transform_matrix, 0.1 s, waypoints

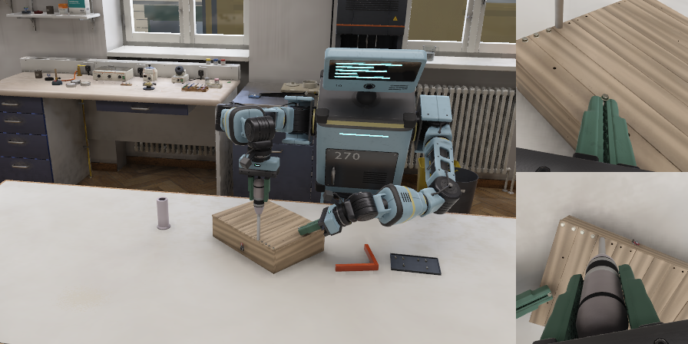R 603 -305 989, 1 0 -100, -8 -100 0, 33. L 543 -174 857, -8 -86 -50, -100 9 0, 2. Base. Camera 2054 -69 1643, -92 -15 -37, -17 99 1
right matrix: 0.996 -0.083 0.012 0.603 -0.083 -0.997 0.000 -0.305 0.012 -0.001 -1.000 0.989; gripper: 0.033
left matrix: -0.040 -0.996 -0.078 0.543 -0.501 0.087 -0.861 -0.174 0.865 0.005 -0.502 0.857; gripper: 0.002
base: 0.000 0.000 0.000

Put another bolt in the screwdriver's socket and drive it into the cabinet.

right matrix: 0.997 -0.076 -0.001 0.603 -0.076 -0.997 0.002 -0.305 -0.001 -0.002 -1.000 1.004; gripper: 0.000
left matrix: -0.040 -0.996 -0.077 0.545 -0.512 0.087 -0.854 -0.174 0.858 0.006 -0.514 0.851; gripper: 0.000
